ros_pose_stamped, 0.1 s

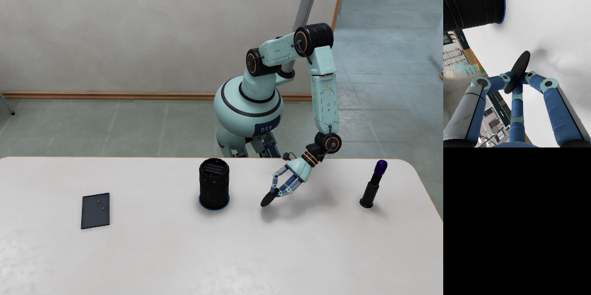R 440 -282 81, -2 -81 -59, 67 43 -61, 1, tips 0 -11 147, 7 4 146, -5 3 147. Base. Camera 1109 -948 1109, -63 41 -66, 53 85 1
pose: {position: {x: 0.4398, y: -0.2819, z: 0.0808}, orientation: {x: 0.323, y: 0.831, z: -0.426, w: 0.152}}
gripper: {position: 0.0009}
thumb: {thumb_x: 0.0000, thumb_y: -0.0111, thumb_z: 0.1468}
index: {index_x: 0.0070, index_y: 0.0039, index_z: 0.1462}
middle: {middle_x: -0.0052, middle_y: 0.0035, middle_z: 0.1469}
base: {forward: 0.0000, left: 0.0000, turn_left: 0.000}

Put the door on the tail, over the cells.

pose: {position: {x: 0.4405, y: -0.2843, z: 0.0884}, orientation: {x: 0.473, y: 0.767, z: -0.374, w: 0.218}}
gripper: {position: 0.0000}
thumb: {thumb_x: 0.0000, thumb_y: -0.0054, thumb_z: 0.1438}
index: {index_x: 0.0007, index_y: 0.0005, index_z: 0.1425}
middle: {middle_x: 0.0028, middle_y: -0.0018, middle_z: 0.1419}
base: {forward: -0.0001, left: -0.0001, turn_left: 0.000}
